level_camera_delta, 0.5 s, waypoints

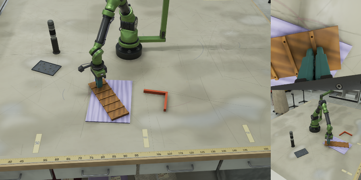R -175 1053 1162, 0 100 0, -49 0 87, 8. Camera 1079, 2 68 73, 100 -2 0

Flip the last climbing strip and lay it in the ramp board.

R500495500500500500508
